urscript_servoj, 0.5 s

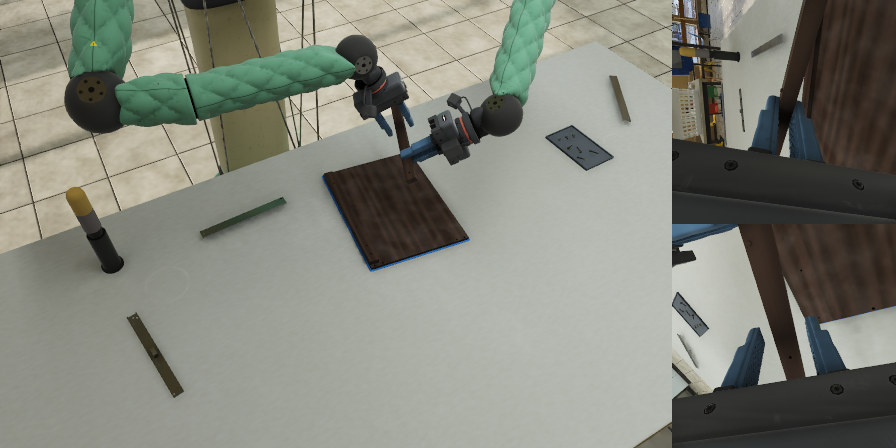R joints 56 28 -84 112 -131 64 -71, 631 124 165, 20 45 -87, -36 -79 -49, 42. L joints 68 42 -96 87 140 -59 -9, 725 88 159, -36 -79 -50, 21 45 -87, 12. Torso joints 842. Base. Camera 1433 -460 966, -58 30 -76, 47 88 -1
servoj([0.9726, 0.4850, -1.4613, 1.9632, -2.2936, 1.1107, -1.2397]) # right
rq_move(157) # right
servoj([1.1790, 0.7319, -1.6802, 1.5212, 2.4474, -1.0243, -0.1535]) # left
rq_move(228) # left
set_torso([0.842])
set_base([0.000, 0.000, 0.0000])

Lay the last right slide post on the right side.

servoj([0.9731, 0.4832, -1.4614, 1.9608, -2.2922, 1.1119, -1.2395]) # right
rq_move(250) # right
servoj([1.1790, 0.7316, -1.6801, 1.5204, 2.4479, -1.0254, -0.1533]) # left
rq_move(255) # left
set_base([0.000, 0.000, 0.0004])
